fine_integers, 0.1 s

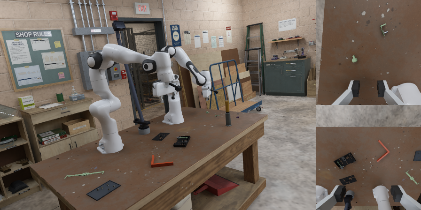R 560 -218 381, 0 0 -100, 0 -100 0, 80. L 216 671 160, 1 -1 -100, 37 -93 2, 30. Camera 1510 -1163 643, -73 66 -21, 69 72 -13
55985,-21803,38119,-31405,-5,-7,8000,21613,67119,15951,30715,5830,88,3036

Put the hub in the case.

55987,-21810,38124,-31410,-1,7,8000,18173,69577,12851,30721,6250,-46,3036
